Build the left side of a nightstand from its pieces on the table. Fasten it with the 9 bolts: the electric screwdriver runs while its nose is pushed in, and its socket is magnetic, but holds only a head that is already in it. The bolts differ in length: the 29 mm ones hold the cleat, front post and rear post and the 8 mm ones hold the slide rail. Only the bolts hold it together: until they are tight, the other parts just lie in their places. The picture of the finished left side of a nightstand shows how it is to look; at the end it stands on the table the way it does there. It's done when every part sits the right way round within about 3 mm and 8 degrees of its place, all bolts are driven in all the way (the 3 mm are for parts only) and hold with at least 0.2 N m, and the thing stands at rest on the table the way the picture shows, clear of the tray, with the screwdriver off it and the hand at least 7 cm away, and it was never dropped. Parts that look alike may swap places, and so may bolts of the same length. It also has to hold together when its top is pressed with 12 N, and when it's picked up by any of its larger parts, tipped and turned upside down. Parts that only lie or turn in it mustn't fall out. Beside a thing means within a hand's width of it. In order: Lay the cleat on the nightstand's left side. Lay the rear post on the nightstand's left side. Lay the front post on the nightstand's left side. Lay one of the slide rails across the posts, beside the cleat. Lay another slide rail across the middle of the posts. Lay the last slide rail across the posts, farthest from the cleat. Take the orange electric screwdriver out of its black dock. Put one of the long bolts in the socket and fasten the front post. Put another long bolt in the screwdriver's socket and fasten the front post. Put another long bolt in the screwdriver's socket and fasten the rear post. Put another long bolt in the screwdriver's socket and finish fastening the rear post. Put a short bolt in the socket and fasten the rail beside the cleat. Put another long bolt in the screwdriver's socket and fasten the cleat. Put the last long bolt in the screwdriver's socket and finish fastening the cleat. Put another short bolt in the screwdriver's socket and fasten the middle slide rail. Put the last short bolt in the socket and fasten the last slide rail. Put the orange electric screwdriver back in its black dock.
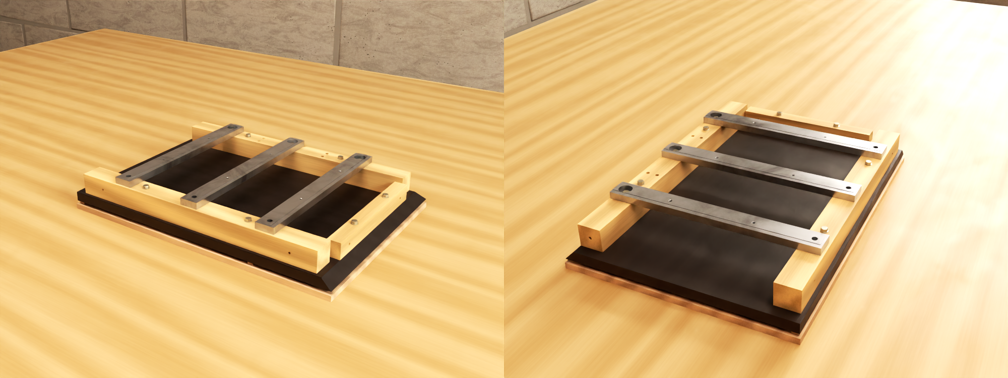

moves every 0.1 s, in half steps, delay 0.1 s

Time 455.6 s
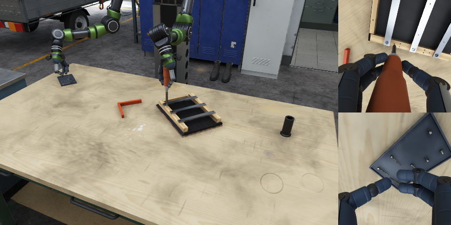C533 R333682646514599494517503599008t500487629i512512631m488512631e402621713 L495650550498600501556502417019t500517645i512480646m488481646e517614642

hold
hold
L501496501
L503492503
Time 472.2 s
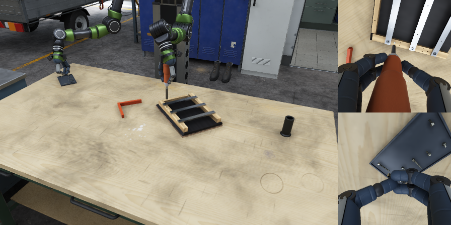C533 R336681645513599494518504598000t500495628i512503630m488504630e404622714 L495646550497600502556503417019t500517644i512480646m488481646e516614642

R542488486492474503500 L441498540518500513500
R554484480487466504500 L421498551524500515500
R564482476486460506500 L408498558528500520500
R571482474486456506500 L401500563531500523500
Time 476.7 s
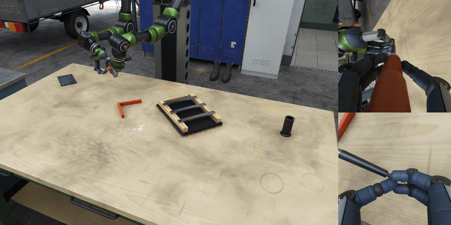C533 R403671627524590465409534524000t500495628i512503630m488504630e425628721 L417654605452556568531583454019t500517644i512480646m488481646e494605641

L499502507
L499500507497502503500
L499498507490510513500
L500498506482520524500
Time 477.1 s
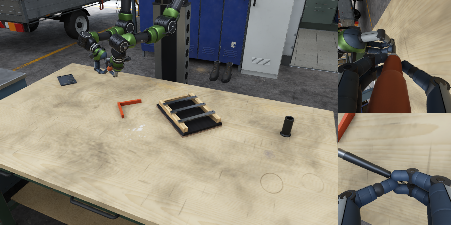C533 R403671627524590465409534524000t500496628i512504630m488504630e425628721 L416655606452556568531583453019t500517644i512480646m488481646e494605642

L500498503479528533500
L500498503476530535500
L503500503476530538500
L500498503476530538500
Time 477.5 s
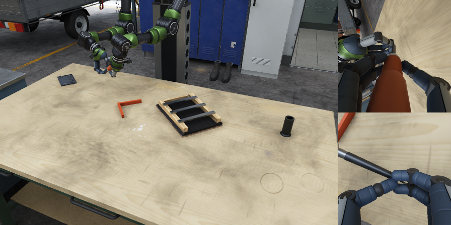C533 R403671627524590465409534524000t500496628i512504631m488504630e425628721 L416655606453556568509580441019t500517644i512480646m488481646e497609645

L500498503476530538500
L500496503475530537500
L499496501475532537500
L499498501476532538500
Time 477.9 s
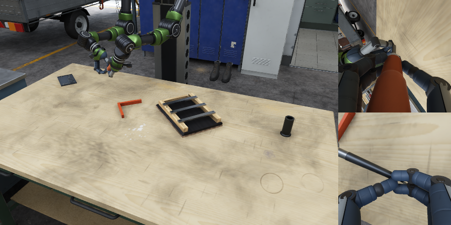C533 R403671627524590465409534524000t500496628i512504630m488504630e425628721 L416655606453555568483571431019t500517644i512480646m488481646e500612647

L499496501476532538500
L501496504475530540500
L503496503475530540500
L503496503478526534500
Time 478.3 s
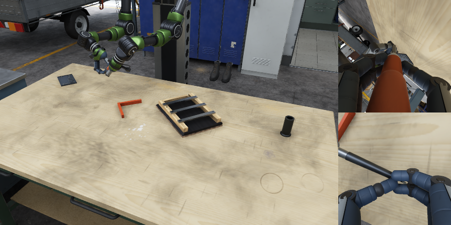C533 R403671627524590465409534524000t500496628i512504630m488504630e425628721 L415655606453555569458555428019t500517644i512480646m488481646e503613648

L503496503485518524500
L501498504493508510500
L501500501507494493500
R501498501t500502499 L501500504515482479500
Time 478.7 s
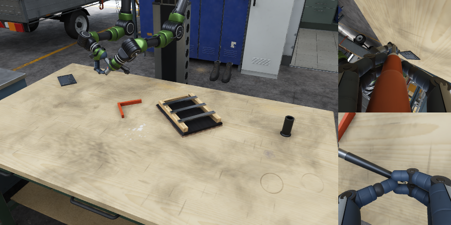C533 R403671627524590465409534524000t500496628i512504630m488504630e425628721 L416655606453555569445543428019t500517644i512480646m488481646e504614649

L503500503523474469500
L504498504524470465500
L503496503524470462500
L503498503524470462500
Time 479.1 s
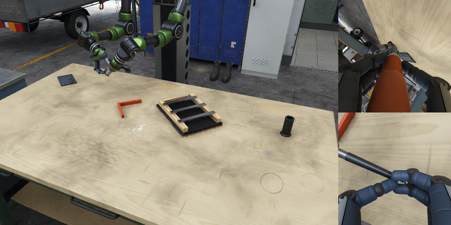C533 R403671627524590465409534524000t500496628i512504630m488504630e425628721 L416655606452555569463559428019t500517644i512480646m488481646e502613648

L500498503525470460500
Rt500501500 L501500501527470462500
L501500501527470462500
Ri500498499 L503498503524470462500
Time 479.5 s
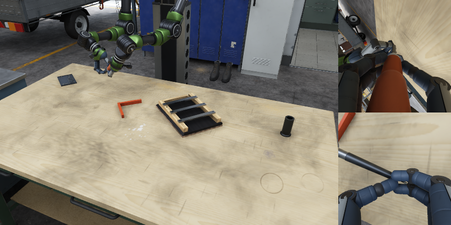C533 R403671627524590465409534524000t500496628i512504630m488504630e425628721 L416655606452555569488573433019t500517644i512480646m488481646e499610646

L503498503524470462500
L503496503524470462500
L501496504524470462500
L503498503524472465500
